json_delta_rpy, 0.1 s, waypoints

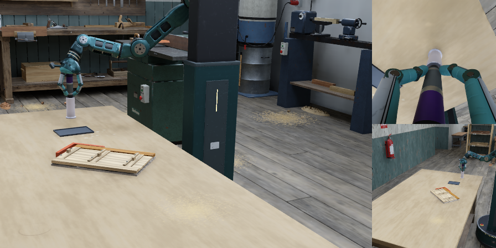R 221 559 120, -2 3 -100, 34 -94 -4, 23, tips 0 -21 151, 17 10 151, -17 10 150. Base. Camera -2053 1149 593, 85 -45 -26, -46 -89 3

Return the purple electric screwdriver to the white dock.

{"arm": {"position": {"x": -0.6, "y": 1.4, "z": 0.6}, "rotation": {"roll": 0.4, "pitch": 0.1, "yaw": 0.2}, "grip": 0.07, "thumb": {"thumb_x": 0.0, "thumb_y": -0.6, "thumb_z": -0.1}, "index": {"index_x": 0.7, "index_y": -0.2, "index_z": -0.2}, "middle": {"middle_x": -0.7, "middle_y": -0.2, "middle_z": -0.3}}}
